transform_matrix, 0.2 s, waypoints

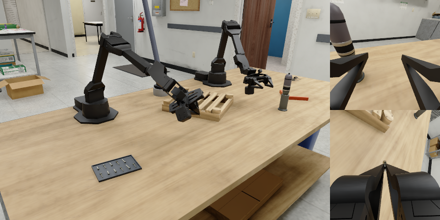R 535 -232 105, 11 70 -70, 70 45 56, 2. L 549 271 124, 91 -35 -22, -36 -93 0, 62. Camera 1199 -961 512, -71 59 -37, 64 77 0
right matrix: -0.709 0.697 0.111 0.535 0.552 0.450 0.702 -0.232 0.439 0.559 -0.704 0.105; gripper: 0.002
left matrix: 0.208 -0.363 0.908 0.549 -0.081 -0.932 -0.354 0.271 0.975 0.000 -0.223 0.124; gripper: 0.062

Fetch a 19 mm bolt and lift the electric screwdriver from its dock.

right matrix: -0.709 0.697 0.111 0.535 0.552 0.450 0.702 -0.233 0.439 0.558 -0.704 0.105; gripper: 0.000
left matrix: 0.103 -0.284 0.953 0.561 -0.031 -0.959 -0.283 0.312 0.994 0.000 -0.107 0.132
